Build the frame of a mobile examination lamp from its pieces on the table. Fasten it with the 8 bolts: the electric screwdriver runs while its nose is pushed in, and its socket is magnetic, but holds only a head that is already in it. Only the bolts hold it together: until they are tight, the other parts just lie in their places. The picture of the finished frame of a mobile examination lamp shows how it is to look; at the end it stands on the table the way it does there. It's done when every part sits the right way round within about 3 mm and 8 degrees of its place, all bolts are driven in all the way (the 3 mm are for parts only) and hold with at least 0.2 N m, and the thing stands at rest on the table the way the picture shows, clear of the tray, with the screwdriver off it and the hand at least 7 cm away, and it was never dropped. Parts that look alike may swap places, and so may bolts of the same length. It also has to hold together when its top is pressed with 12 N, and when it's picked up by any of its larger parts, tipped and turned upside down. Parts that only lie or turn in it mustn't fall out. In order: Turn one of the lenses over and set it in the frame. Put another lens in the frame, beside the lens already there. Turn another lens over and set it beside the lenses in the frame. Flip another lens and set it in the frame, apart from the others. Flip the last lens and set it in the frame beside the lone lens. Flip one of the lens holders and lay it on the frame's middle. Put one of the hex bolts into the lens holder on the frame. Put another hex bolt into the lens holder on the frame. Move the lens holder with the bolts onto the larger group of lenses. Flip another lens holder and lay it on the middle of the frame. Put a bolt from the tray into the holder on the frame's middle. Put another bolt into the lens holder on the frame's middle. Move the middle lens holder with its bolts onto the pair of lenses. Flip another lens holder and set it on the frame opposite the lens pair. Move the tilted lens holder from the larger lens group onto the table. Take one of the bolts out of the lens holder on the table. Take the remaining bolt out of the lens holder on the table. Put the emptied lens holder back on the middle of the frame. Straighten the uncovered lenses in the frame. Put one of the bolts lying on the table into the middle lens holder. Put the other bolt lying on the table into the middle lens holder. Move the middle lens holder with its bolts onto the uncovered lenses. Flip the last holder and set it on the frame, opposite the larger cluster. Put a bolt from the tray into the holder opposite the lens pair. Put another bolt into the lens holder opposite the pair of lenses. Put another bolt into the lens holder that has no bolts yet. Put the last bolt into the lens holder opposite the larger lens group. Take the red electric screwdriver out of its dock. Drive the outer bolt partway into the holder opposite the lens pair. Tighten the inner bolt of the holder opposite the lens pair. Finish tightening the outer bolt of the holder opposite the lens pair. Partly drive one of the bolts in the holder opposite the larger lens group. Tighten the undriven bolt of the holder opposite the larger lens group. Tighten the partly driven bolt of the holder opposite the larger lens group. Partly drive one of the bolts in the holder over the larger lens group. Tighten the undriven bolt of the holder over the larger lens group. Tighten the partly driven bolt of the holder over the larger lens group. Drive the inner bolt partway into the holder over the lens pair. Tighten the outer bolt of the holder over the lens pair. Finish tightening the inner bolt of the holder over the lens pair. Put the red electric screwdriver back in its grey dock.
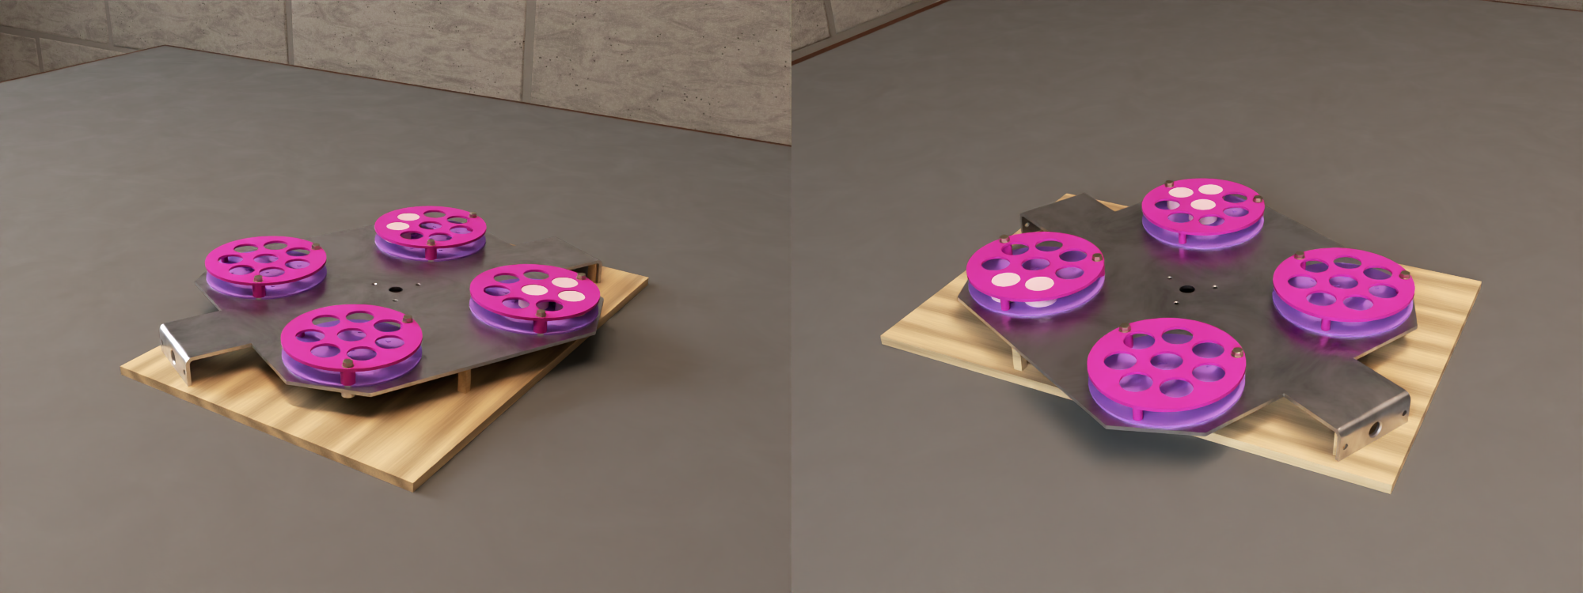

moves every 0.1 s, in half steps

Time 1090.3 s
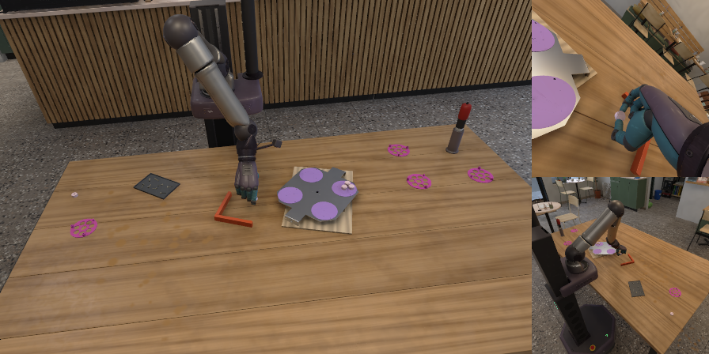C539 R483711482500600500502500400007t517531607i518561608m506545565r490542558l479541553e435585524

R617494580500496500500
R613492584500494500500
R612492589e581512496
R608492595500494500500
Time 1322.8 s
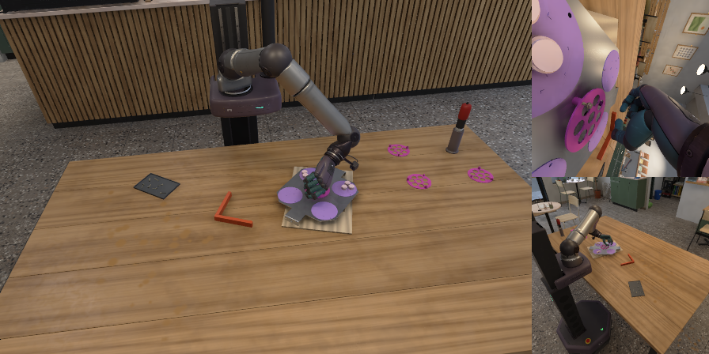C539 R522705483418557499505504400006t518532607i518563608m507543574r490540566l478539559e499606523

R367500460508502474500i500499500
R364500465508502474500
R363500471507502475500
R362500477507504475500
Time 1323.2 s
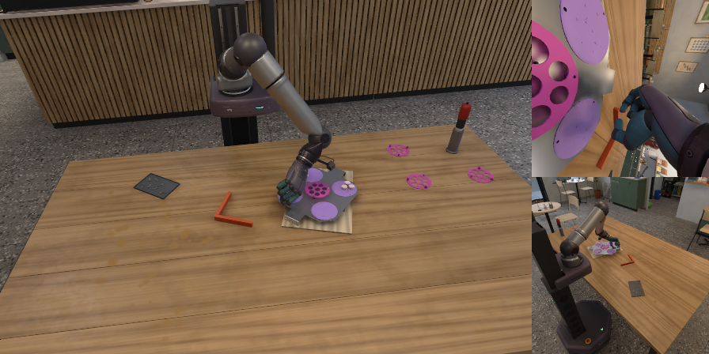C539 R502706477426567502505508400005t518532607i518562608m507543574r490540566l478539559e480597520

R361500482508504474500
R360500488507504473500
R359500493507504473500e373456523
R360502500506504471500
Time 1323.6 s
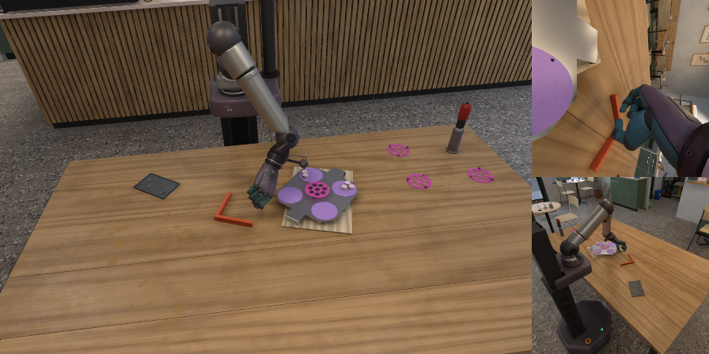C539 R478707474437578507504512401005t518532607i518562608m507543574r490540566l478539559e462589522

R360502508506506471500t500501500i500499500
R359500513505506469500
R361500519503506470500
R360500525503506470500e390470560
